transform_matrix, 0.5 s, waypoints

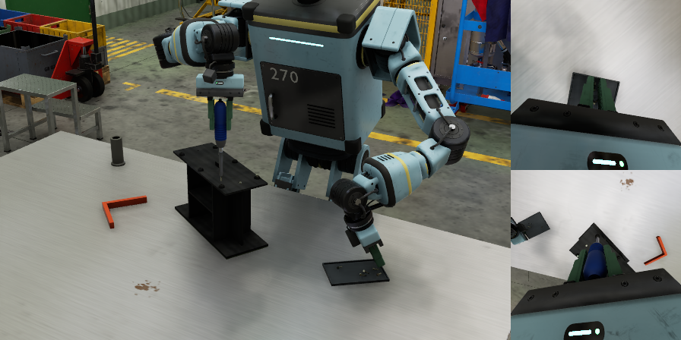R 544 8 361, 12 7 -99, 49 -87 0, 29. L 419 396 33, -27 34 -90, 78 62 0, 10. Base. Camera 1841 858 966, -78 -45 -42, -50 86 1
right matrix: 0.863 0.492 0.118 0.544 0.487 -0.871 0.065 0.008 0.135 0.001 -0.991 0.361; gripper: 0.029
left matrix: -0.563 0.782 -0.269 0.419 0.704 0.624 0.340 0.396 0.434 0.002 -0.901 0.033; gripper: 0.010
base: 0.000 0.000 0.000

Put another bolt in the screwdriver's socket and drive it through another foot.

right matrix: 0.863 0.492 0.116 0.544 0.488 -0.871 0.064 0.008 0.133 0.002 -0.991 0.362; gripper: 0.000
left matrix: -0.563 0.781 -0.270 0.420 0.703 0.624 0.340 0.395 0.434 0.002 -0.901 0.029
